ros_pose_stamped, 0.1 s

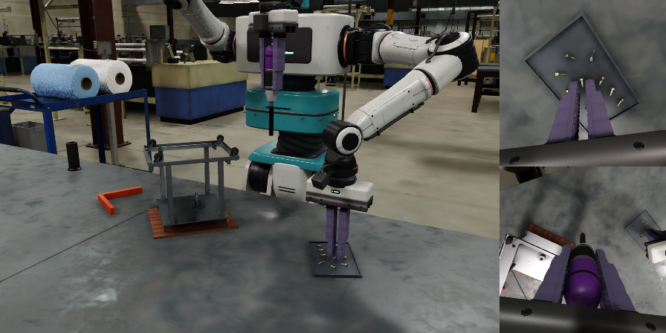R 347 86 356, 0 0 -100, 41 91 0, 33. L 454 305 16, -5 0 -100, 1 -100 0, 10. Base. Camera 1268 562 459, -83 -48 -29, -50 86 0
right_pose: {position: {x: 0.3471, y: 0.0860, z: 0.3561}, orientation: {x: -0.210, y: -0.978, z: -0.001, w: 0.001}}
right_gripper: {position: 0.0327}
left_pose: {position: {x: 0.4539, y: 0.3055, z: 0.0160}, orientation: {x: -1.000, y: -0.005, z: 0.027, w: 0.000}}
left_gripper: {position: 0.0100}
base: {forward: 0.0000, left: 0.0000, turn_left: 0.000}

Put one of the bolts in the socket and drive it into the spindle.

right_pose: {position: {x: 0.3470, y: 0.0857, z: 0.3576}, orientation: {x: -0.211, y: -0.978, z: -0.002, w: 0.001}}
right_gripper: {position: 0.0227}
left_pose: {position: {x: 0.4539, y: 0.3055, z: 0.0148}, orientation: {x: -1.000, y: -0.005, z: 0.026, w: 0.000}}
base: {forward: -0.0002, left: 0.0000, turn_left: 0.000}
